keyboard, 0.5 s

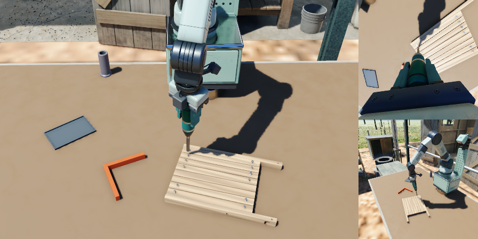R 22 712 797, 1 99 17, 77 10 -64, 37. Camera 915, 0 67 74, 100 0 0

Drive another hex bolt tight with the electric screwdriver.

> a3 w15 k9 j1 x37
